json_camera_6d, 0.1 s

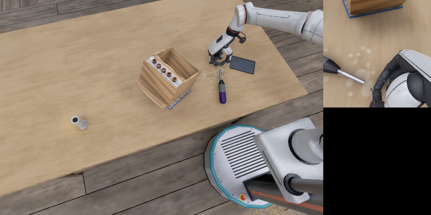R 361 -258 985, 41 55 73, -89 9 44, 0, tips 24 57 155, 27 73 157, 9 62 96, -14 59 86, -31 57 78. Base. Camera 838, 3 -35 -94
{"arm": {"position": [0.361, -0.258, 0.985], "rotation": [-0.178, 0.830, -0.529, -0.893, 0.090, 0.441], "gripper": 0.000, "thumb": [0.024, 0.057, 0.155], "index": [0.027, 0.073, 0.157], "middle": [0.009, 0.062, 0.096], "ring": [-0.014, 0.059, 0.086], "little": [-0.031, 0.057, 0.078]}, "base": [0.000, 0.000, 0.000]}

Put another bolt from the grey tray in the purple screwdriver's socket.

{"arm": {"position": [0.349, -0.247, 0.985], "rotation": [-0.183, 0.822, -0.540, -0.884, 0.103, 0.457], "gripper": 0.000, "thumb": [0.025, 0.060, 0.153], "index": [0.027, 0.070, 0.155], "middle": [0.009, 0.063, 0.097], "ring": [-0.014, 0.059, 0.086], "little": [-0.030, 0.057, 0.078]}, "base": [0.000, 0.000, 0.000]}
